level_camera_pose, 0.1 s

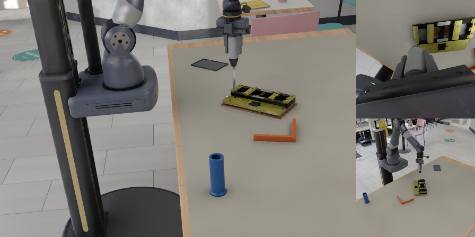R 160 567 1685, 0 100 0, 89 0 -46, 38. Base. Camera 763, -4 44 90, 100 8 0
R540642671500600500589500454038 B500500500

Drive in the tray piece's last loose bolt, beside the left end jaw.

R540641671500600500589500454000
